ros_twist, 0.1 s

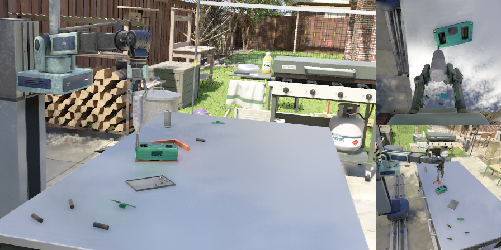R 607 -400 248, 2 0 -100, 99 16 2, 37. Base. Camera 1145 -2028 555, -20 95 -23, 98 21 5

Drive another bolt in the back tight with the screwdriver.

twist: {linear: {x: 0.000, y: 0.000, z: 0.000}, angular: {x: 0.00, y: 0.00, z: 0.00}}
gripper: {position: 0.001}
cmd_vel: {linear: {x: 0.000, y: 0.000}, angular: {z: 0.00}}
